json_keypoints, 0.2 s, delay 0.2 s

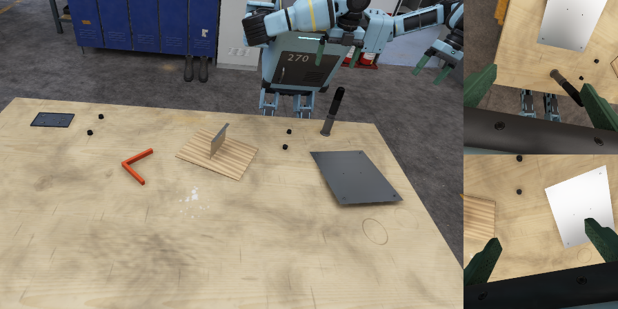R 432 -12 404, 0 0 -100, 0 100 0, 110. L 389 366 363, 11 -31 -94, 15 -93 32, 110. Base. Camera 1443 -430 837, -75 8 -65, 2 100 10
{"right": {"points": [431.8, -11.6, 524.3, 431.9, -76.5, 404.3, 431.6, 53.5, 404.3]}, "left": {"points": [376.3, 403.2, 476.1, 398.8, 305.1, 383.9, 379.8, 426.6, 341.7]}, "base": [0.0, 0.0, 0.000]}

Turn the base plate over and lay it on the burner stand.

{"right": {"points": [431.6, -11.5, 524.9, 431.6, -76.5, 404.9, 431.4, 53.5, 404.8]}, "left": {"points": [399.0, 484.6, 424.0, 438.0, 367.5, 365.8, 411.8, 469.0, 289.0]}, "base": [-0.1, -0.1, 0.000]}
